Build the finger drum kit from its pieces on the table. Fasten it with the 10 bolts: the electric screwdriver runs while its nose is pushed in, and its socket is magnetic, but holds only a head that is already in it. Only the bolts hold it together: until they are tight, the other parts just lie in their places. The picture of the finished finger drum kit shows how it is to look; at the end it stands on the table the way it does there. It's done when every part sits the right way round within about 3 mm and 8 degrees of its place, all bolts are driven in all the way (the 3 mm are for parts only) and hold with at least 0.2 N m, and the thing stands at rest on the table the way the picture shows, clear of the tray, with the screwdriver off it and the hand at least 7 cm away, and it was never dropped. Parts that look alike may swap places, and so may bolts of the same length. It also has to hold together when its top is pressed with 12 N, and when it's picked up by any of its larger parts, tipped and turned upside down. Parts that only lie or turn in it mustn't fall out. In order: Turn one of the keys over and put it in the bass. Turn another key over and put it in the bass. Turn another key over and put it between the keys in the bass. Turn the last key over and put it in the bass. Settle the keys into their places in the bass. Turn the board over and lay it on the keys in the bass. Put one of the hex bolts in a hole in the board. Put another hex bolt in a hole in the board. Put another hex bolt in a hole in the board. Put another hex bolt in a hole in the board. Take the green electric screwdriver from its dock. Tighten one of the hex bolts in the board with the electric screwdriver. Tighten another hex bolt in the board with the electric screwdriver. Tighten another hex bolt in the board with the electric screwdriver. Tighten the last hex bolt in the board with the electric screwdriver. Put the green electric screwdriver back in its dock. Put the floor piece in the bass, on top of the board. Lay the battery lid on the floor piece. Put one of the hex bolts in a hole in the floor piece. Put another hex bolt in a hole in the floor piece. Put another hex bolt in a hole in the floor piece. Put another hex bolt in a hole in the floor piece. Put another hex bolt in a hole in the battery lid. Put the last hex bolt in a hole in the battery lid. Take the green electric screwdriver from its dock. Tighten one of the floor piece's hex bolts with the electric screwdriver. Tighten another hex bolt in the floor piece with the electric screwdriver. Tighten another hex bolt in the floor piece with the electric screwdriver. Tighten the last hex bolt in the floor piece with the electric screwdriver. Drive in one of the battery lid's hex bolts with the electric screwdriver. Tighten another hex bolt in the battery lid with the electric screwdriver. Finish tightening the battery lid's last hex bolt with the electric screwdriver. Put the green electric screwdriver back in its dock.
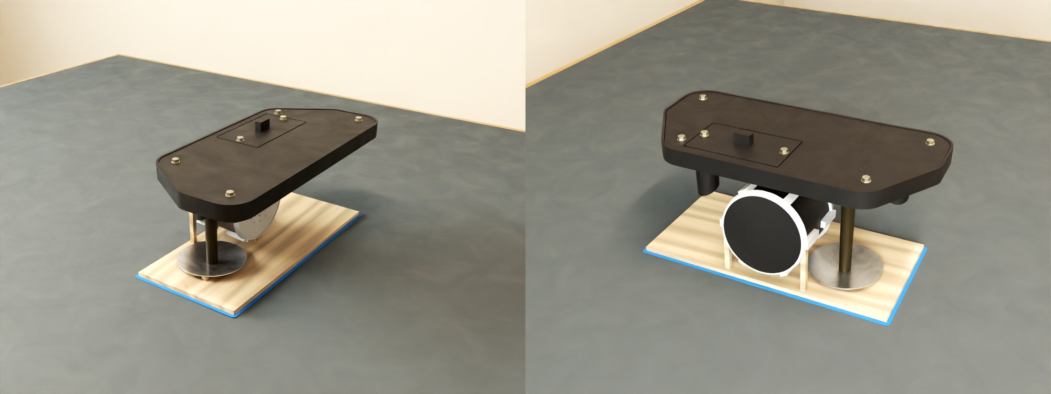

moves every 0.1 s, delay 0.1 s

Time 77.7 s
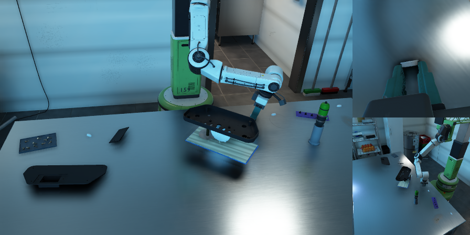C533 R597710569478597510542500591021e528640573

hold
R500500500500500500521
hold
hold
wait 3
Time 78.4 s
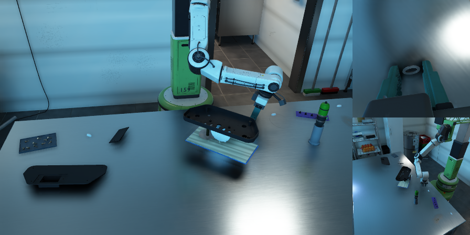C533 R597710569478597510542500591042e528641573

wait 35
R499499500500500500503
R500498500499500498503
R500497500498500496497
R501497500496500492500
